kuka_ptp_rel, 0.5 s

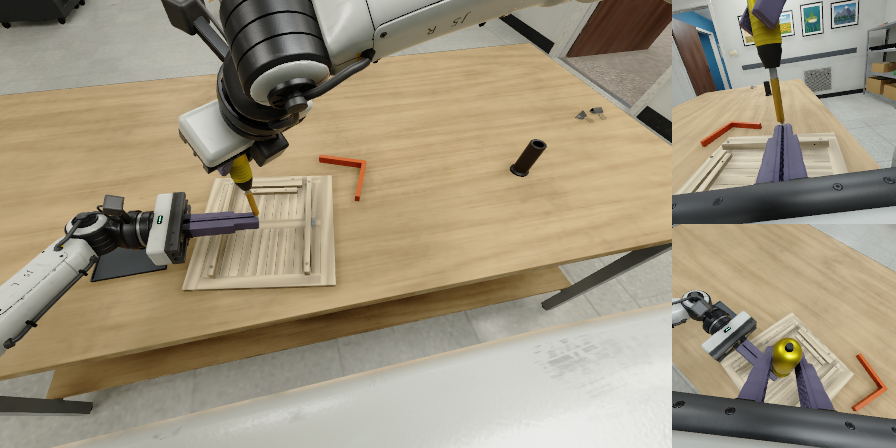R joints 113 17 -103 111 -109 59 -108, 485 69 254, 52 34 -78, 54 -84 0, 32. L joints 35 40 -49 74 -42 66 -98, 480 78 107, 0 -99 -14, -100 0 0, 2. Torso joints 343. Base. Head -12 55. Camera 141 -15 541, 56 -12 -82, -21 -98 0

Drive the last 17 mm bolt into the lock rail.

R: PTP_REL {A1 -3.20, A2 6.56, A3 1.05, A4 -2.56, A5 11.31, A6 -10.30, A7 -30.90}
R: GRIP(0.0)
L: PTP_REL {A1 -0.09, A2 0.09, A3 0.07, A4 0.05, A5 0.09, A6 0.06, A7 -0.10}
L: GRIP(0.0)
